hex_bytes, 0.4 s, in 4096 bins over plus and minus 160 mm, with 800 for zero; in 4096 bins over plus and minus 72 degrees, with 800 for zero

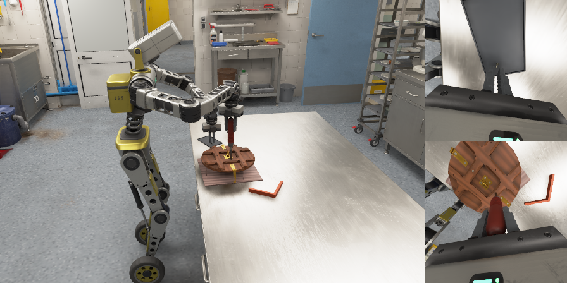R 80 664 1578, 0 100 0, 92 0 -40, 31. L -17 897 1938, 0 100 0, 98 0 20, 8. Base. Camera 926, -1 42 91, 100 1 0

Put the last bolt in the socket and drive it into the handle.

8007FF83F800800800FFF7EF8038AA800800800EAD800800800
